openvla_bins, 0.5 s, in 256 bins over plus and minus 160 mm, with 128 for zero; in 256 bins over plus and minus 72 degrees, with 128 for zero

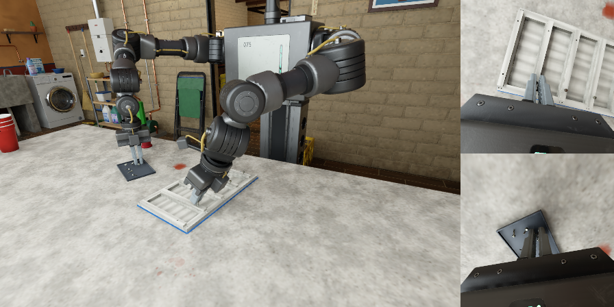R -341 27 906, 3 92 39, 91 -19 36, 8. L -85 112 622, -39 70 60, 56 -34 75, 6. Base. Camera 388, -3 -92 -40

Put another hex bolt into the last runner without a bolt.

128 128 128 128 128 128 0 128 130 129 128 128 128 0 128 128 128
